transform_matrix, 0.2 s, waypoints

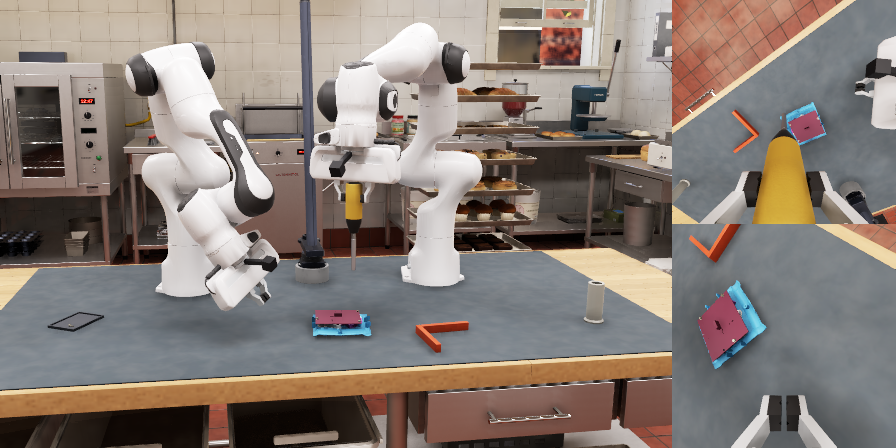R 493 -175 104, 7 57 -82, 71 -61 -36, 4. L 567 23 347, 4 -3 -100, -55 -84 0, 37. Camera 2123 -259 612, -97 15 -20, 15 99 0
right matrix: 0.705 0.705 0.074 0.493 0.548 -0.608 0.574 -0.175 0.450 -0.365 -0.815 0.104; gripper: 0.004
left matrix: 0.837 -0.546 0.040 0.567 -0.545 -0.838 -0.029 0.023 0.049 0.002 -0.999 0.347; gripper: 0.037

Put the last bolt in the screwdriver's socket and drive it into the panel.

right matrix: 0.811 0.580 0.070 0.497 0.458 -0.706 0.541 -0.203 0.364 -0.407 -0.838 0.106; gripper: 0.007
left matrix: 0.861 -0.507 0.041 0.585 -0.506 -0.862 -0.027 0.016 0.050 0.002 -0.999 0.357; gripper: 0.027
